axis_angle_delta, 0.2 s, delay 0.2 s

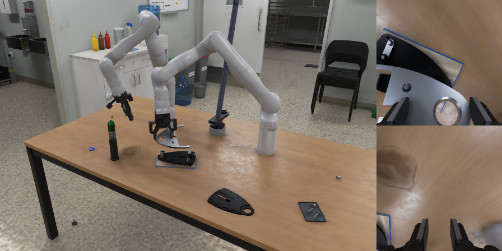R 365 -366 162, -21 26 -94, -75 -66 -1, 28. L 447 -72 144, 7 8 -99, 78 -62 1, 72. Camera 1561 783 844, -77 -49 -42, -54 84 0

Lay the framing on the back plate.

right position: -4.8 -8.5 -1.5; rotation: -0.37 -0.44 0.82 23.4
left position: -1.1 -0.6 -2.3; rotation: 0.59 -0.59 -0.56 25.9; gripper: 6.6
